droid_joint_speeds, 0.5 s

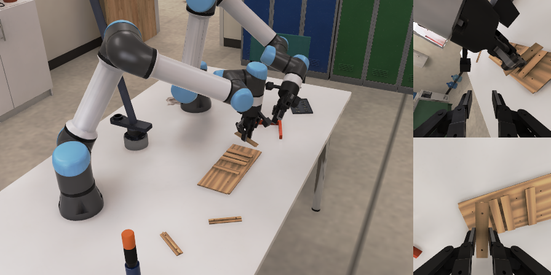R joints 40 30 86 112 85 59, 454 113 106, -12 2 -99, -32 -95 2, 22. L joints -13 12 119 106 29 9, 553 181 176, 0 -89 -45, -59 36 -72, 36. Camera 1014 -1300 1013, -40 76 -52, 89 45 -2

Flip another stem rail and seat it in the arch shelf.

[0.25, 0.22, -0.16, -0.05, 0.41, -0.29, 0.80, -0.13, 0.04, -0.04, -0.25, 0.04, 1.02, 0.58]
